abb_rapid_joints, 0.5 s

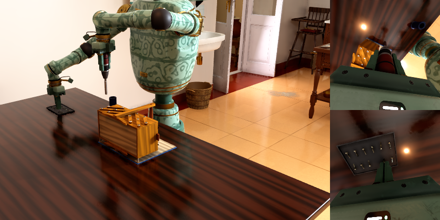R joints 43 35 -45 72 84 -101 54, 503 -298 35, -1 7 -100, 2 100 7, 2. L joints 108 23 -99 100 -111 101 -30, 444 66 315, 0 1 -100, -97 -26 0, 35. Torso joints 370. Base. Camera 1432 1478 757, -65 -67 -36, -72 70 1
T_ROB_R: MoveAbsJ [42.7,34.7,-44.7,72.3,84.1,-100.5,54.1], vmax, fine, tool0;
T_ROB_R: g_MoveTo 1.6;
T_ROB_L: MoveAbsJ [108.1,22.8,-99.2,100.4,-110.6,101.2,-30.3], vmax, fine, tool0;
T_ROB_L: g_MoveTo 35.4;
Set_torso [370.2];
Set_base [0.0,0.0,0.0];

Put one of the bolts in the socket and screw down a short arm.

T_ROB_R: MoveAbsJ [39.2,31.3,-38.5,76.1,97.8,-99.6,74.5], vmax, fine, tool0;
T_ROB_R: g_MoveTo 0.0;
T_ROB_L: g_MoveTo 25.4;
